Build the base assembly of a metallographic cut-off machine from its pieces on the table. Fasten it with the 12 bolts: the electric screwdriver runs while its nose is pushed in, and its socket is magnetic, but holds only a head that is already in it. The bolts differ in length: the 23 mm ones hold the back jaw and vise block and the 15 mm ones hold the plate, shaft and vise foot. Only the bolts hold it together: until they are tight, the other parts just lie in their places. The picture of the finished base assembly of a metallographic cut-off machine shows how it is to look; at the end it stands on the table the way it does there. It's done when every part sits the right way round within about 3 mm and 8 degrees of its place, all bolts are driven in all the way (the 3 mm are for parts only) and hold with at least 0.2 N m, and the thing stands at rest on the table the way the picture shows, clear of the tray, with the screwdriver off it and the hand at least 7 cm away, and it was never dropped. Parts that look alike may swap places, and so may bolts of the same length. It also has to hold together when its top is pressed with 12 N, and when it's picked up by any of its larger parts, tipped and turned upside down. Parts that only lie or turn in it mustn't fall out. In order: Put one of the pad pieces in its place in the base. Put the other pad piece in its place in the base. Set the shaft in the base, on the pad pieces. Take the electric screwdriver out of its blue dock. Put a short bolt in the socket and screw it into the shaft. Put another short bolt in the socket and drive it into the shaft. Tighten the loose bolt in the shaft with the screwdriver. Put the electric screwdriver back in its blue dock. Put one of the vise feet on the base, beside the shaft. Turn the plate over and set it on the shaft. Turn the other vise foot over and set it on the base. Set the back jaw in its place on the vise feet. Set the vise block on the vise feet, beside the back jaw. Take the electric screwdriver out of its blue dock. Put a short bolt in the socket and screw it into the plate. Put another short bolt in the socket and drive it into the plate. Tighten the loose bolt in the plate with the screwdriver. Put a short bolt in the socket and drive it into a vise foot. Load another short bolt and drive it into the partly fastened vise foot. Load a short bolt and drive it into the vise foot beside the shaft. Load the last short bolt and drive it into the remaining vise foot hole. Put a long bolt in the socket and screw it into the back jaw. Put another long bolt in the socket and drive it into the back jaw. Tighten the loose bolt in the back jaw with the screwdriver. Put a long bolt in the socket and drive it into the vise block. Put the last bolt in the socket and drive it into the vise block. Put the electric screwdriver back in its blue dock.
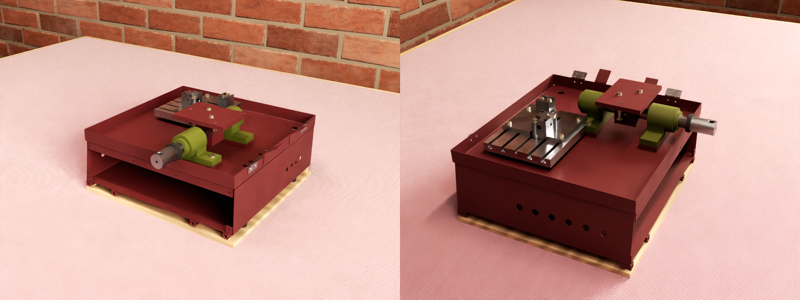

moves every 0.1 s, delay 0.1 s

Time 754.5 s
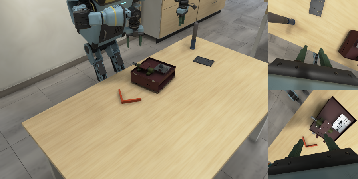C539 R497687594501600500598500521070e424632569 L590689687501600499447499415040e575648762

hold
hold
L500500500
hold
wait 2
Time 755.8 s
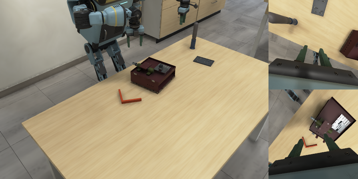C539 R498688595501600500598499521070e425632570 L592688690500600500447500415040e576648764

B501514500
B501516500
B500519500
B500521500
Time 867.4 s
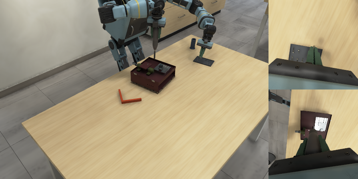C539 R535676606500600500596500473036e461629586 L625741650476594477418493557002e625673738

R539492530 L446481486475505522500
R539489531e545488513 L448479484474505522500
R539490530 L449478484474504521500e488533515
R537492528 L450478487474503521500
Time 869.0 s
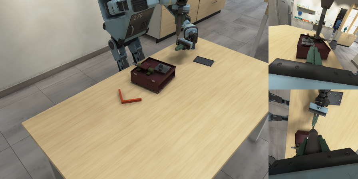C539 R575667636500600500596500473036e505620604 L575717636429508430430499571002e607706751

hold
hold
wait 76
R500501500
R499505500
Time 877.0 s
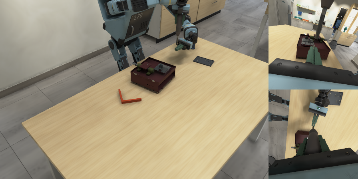C539 R575667636500600500596500473036e505620604 L574717636429508430430499571002e607706751

R499508500
R500509500
R500508500
R499506501
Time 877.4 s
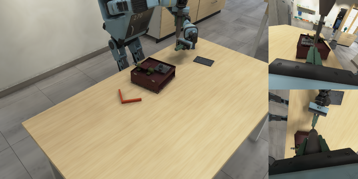C539 R575671636500600500596500473036e505621603 L574717636429508430430499571002e607706751

R499504501 L500499500
R500503501
R500503500
R500504500
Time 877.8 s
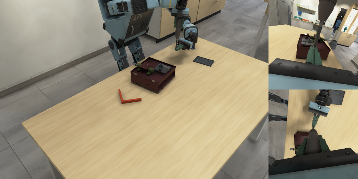C539 R574673636500600500596500473036e505623602 L574717636429508430430499571002e607706751

R499506500
R499507500
R499506500 L500497500
R499505500
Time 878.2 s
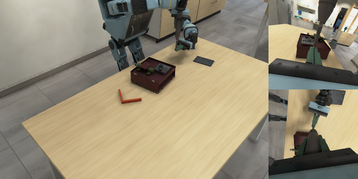C539 R574675636501600500596499473036e505624602 L574717636429509430430499571002e607706751

hold
hold
R499501500
R500499501
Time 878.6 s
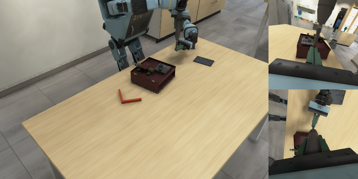C539 R574675636501600500596499473036e505624602 L574717636429509430430499571002e607706751

R500498501
R500498501
hold
hold
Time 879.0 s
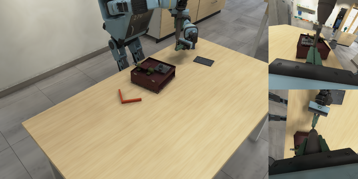C539 R574674636501600500596499473036e505624602 L574717636429508430430499571002e607706751

hold
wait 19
L500499500500500500515
R500499501 L500499500500500500511
hold
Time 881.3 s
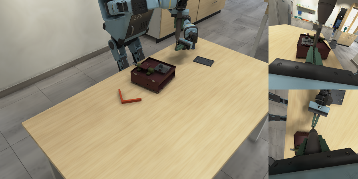C539 R574674636500600500596500473036e505624602 L574717636429509430430499571011e607706751

hold
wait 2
R500498499
R500496500
R500492500
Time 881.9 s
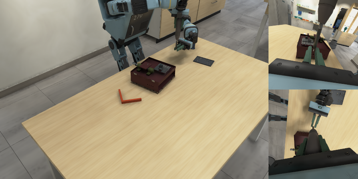C539 R574674636500600500596500473036e505624602 L574716636429509430430499571013e607706751

R500487500
R500484499
R500484499
R500487500
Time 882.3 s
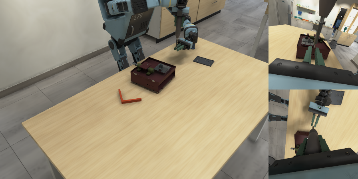C539 R574669636500600500596500473036e505621603 L574716636429508430430499571013e607706751

R500492501
R500496500
R500497500
hold
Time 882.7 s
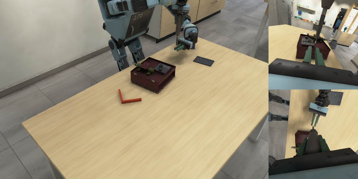C539 R575667636500600500596500473036e505620603 L574716636429508430430499571013e607706751

hold
hold
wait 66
R495499497 L504501503
R486500490e485498491 L512502508503500498500
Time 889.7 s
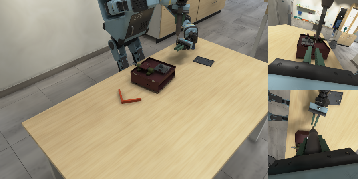C539 R574666636500600500596500473036e505620603 L574716636429508430430499572013e607706751

R475501483 L522507510509500494500e517482507
R465501478e465500479 L533514507517500489500
R458505474 L541524507524499486500
R457500471 L548517507525497483500
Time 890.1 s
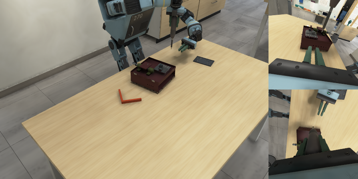C539 R562669628500600500596500473036e495621597 L586722640431529434430494571013e614700753

R456502470 L548520510526496482500e519458490
R456502469 L548523512526496482500
R456499469 L548521512525495481500
R456501468 L547523512525494481500
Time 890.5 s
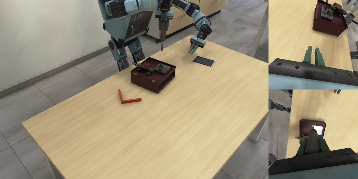C539 R543669615501600500596499473036e474623589 L607731644447568449423488563013e623683748

R456499467 L549519510525494481500
R456499467e450509499 L550520510524494480500
R458500470 L550520510523493480500
R463500475 L549518511521493480500
